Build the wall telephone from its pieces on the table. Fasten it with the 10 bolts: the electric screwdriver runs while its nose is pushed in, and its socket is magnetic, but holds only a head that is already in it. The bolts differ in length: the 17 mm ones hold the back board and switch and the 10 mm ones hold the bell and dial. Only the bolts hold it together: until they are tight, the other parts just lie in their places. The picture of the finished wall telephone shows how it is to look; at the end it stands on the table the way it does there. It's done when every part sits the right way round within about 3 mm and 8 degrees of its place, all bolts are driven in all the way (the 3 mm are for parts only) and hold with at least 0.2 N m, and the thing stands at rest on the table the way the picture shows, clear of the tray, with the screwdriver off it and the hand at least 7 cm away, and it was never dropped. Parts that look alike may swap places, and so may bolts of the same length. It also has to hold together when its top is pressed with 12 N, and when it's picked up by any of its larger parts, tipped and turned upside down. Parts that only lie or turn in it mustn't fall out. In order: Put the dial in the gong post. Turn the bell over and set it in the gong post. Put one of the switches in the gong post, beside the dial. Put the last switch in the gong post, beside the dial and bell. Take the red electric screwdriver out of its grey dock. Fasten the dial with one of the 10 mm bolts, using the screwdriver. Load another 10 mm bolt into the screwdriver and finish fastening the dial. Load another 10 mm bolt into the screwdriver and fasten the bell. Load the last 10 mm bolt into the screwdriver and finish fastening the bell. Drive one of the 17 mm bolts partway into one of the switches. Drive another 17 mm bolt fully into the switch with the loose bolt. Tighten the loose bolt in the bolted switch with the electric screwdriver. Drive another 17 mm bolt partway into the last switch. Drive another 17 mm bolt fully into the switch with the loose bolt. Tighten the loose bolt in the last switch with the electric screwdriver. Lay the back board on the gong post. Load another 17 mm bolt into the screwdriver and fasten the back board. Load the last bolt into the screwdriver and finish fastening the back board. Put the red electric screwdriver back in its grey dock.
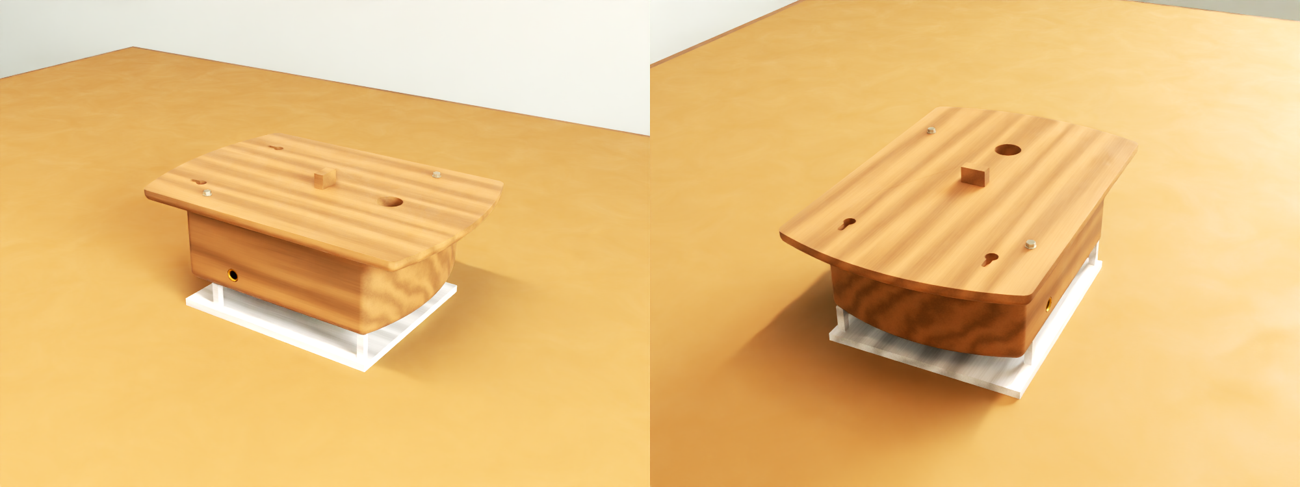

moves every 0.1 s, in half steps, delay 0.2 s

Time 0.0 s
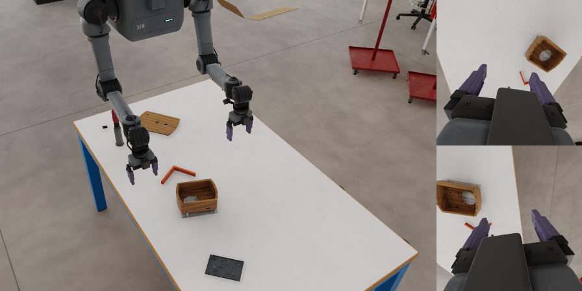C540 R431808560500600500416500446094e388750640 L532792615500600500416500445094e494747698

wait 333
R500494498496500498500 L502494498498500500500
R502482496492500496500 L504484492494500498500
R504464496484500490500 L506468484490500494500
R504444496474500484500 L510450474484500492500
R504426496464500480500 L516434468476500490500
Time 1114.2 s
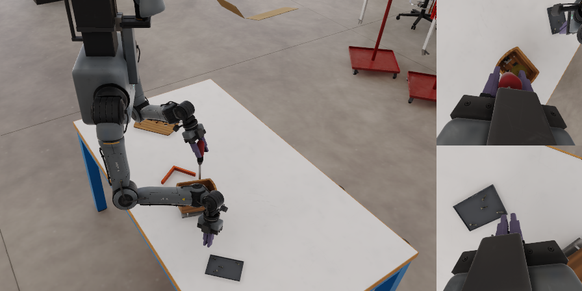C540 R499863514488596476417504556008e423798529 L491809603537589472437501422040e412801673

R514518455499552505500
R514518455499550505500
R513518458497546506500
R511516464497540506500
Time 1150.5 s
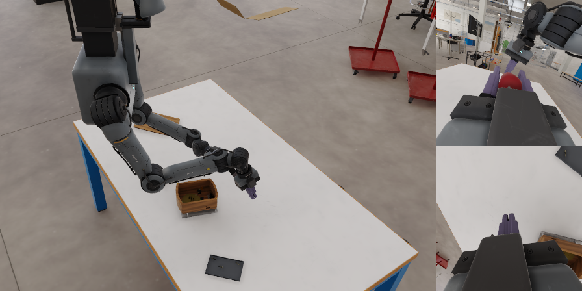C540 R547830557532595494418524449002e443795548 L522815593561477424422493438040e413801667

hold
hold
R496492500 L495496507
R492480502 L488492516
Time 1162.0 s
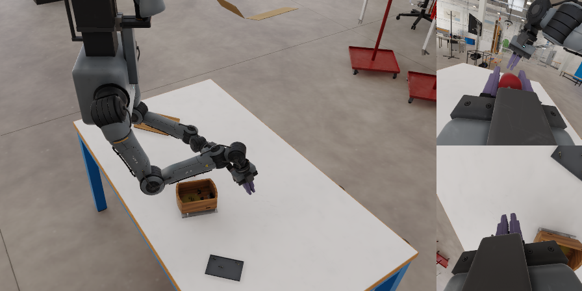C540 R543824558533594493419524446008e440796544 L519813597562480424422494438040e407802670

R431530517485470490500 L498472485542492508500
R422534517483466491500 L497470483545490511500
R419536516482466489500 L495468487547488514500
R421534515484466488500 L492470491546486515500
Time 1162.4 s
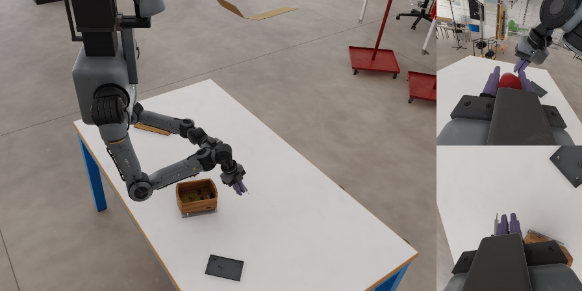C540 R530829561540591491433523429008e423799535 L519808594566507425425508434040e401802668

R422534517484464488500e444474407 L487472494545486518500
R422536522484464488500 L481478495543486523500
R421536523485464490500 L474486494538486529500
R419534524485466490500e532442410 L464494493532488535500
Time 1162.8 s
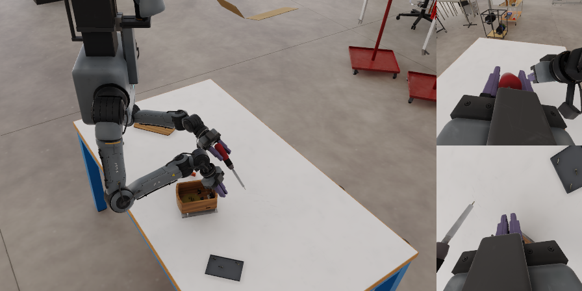C540 R512837566550586492457517411008e412793513 L516801593569542441430522432040e400801662

R421534523485466490500e534460446 L451506491527492540500
R424536521483468491500 L443516493522496543500
R433536520486472492500 L440524493517500541500
R451536512489478493500 L446532490510502538500
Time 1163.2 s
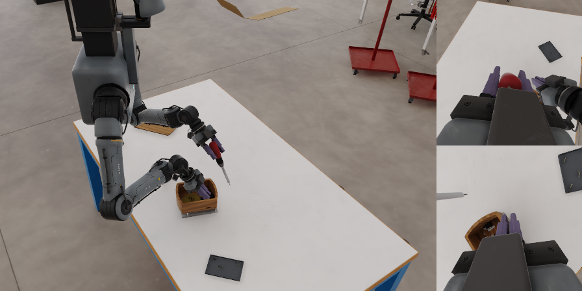C540 R494845570558581496483508402008e418784500 L506801591556572459429518432040e416800667

R469534506494486497500 L459542489506502531500
R484528505497494499500 L474550494503502521500
R495522503497498499500 L488548500
R499516503 L496544500501500502500
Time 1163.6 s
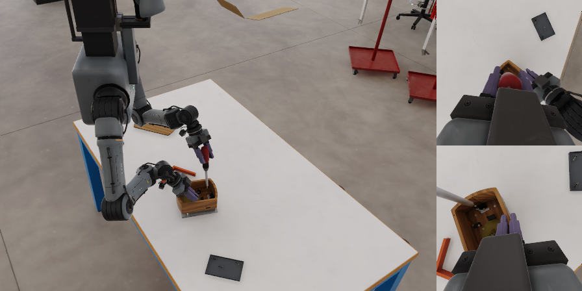C540 R485852573562578499498501400008e417785500 L495809589535587464425503434040e414800660

R500510500 L498534501
R500506500 L502520499
R500506500 L502508499
hold
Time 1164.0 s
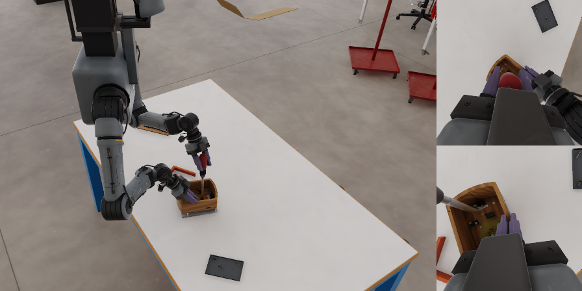C540 R484855573563578499498500400007e417785501 L494818588533588465425502434040e410800660

L498498501501500502500
hold
L501498502
hold
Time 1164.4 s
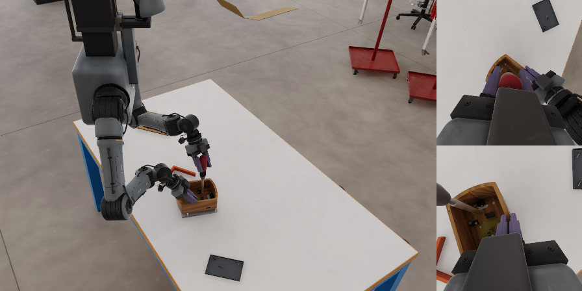C540 R484855573563578499498500400008e417785501 L494819588532588465425501434040e410800659

hold
hold
hold
L500498500
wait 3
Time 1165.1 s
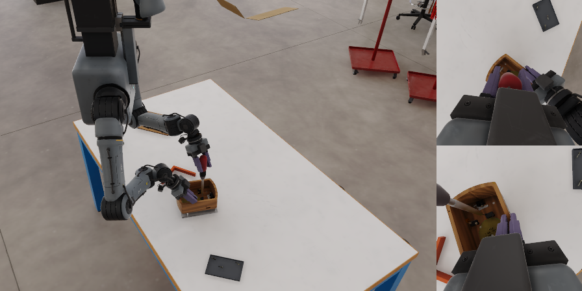C540 R484855573563578499498500400008e417785501 L494819588532588465425501434040e410800659

hold
hold
hold
hold
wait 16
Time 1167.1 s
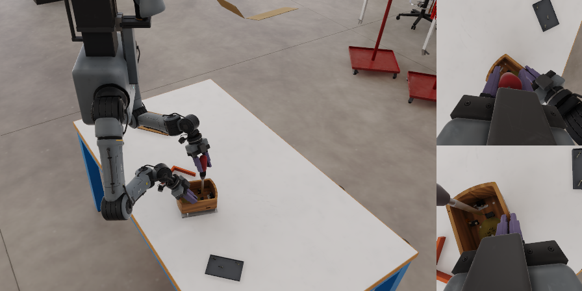C540 R484855573563578499498500400008e417785501 L494819588532588465425501434040e410800659

hold
hold
hold
hold
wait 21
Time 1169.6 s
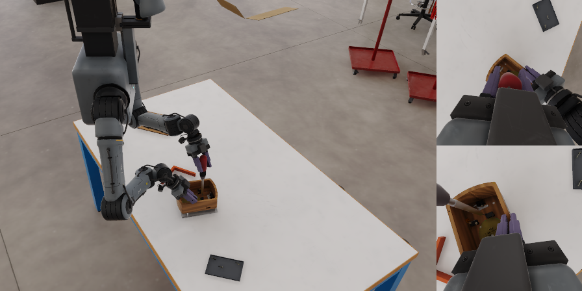C540 R484855573563578499498500400008e417785501 L494819588532588465425501434040e410800659

hold
hold
hold
hold
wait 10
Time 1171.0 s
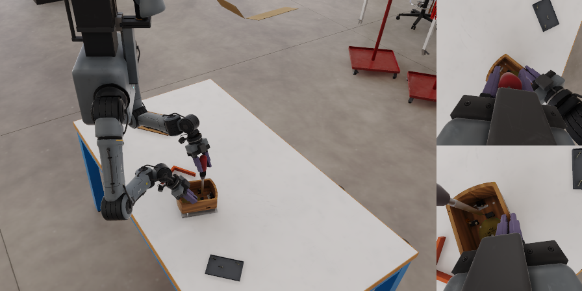C540 R484855573563578499498500400008e417785501 L494819588532588465425501434040e410800659

hold
hold
hold
hold
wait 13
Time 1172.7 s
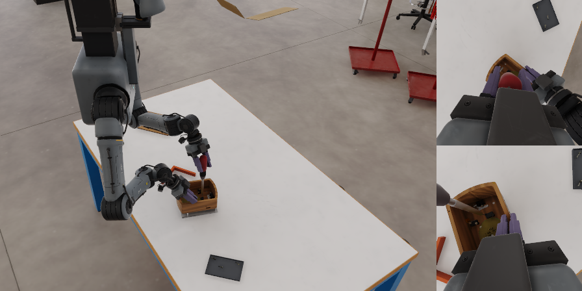C540 R484855573563578499498500400008e417785501 L494819588532588465425501434040e410800659

hold
hold
hold
hold
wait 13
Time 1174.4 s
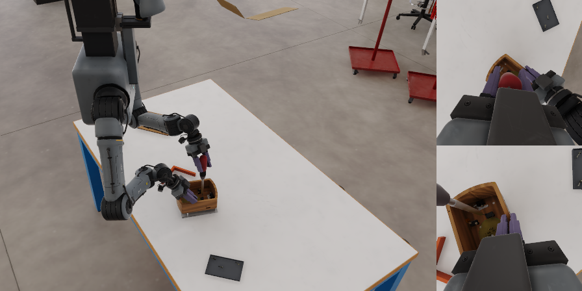C540 R484855573563578499498500400008e417785501 L494819588532588465425501434040e410800659

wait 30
L500502500
L502506499
L503508498
L502508499
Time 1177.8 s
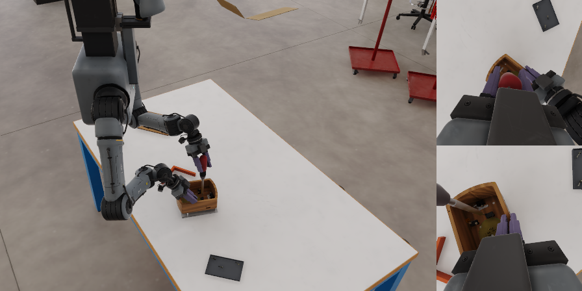C540 R484855573563578499498500400008e417785501 L494819588532588465425501434040e410800659

L500508500
L500506500
L500504500
hold
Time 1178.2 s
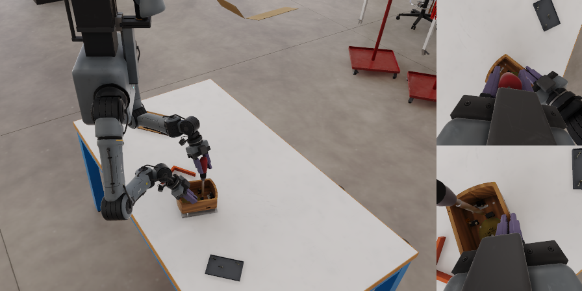C540 R484855573563578499498500400008e417785501 L495821588532588465425501434040e409800658

L498504501
L498504501
hold
hold
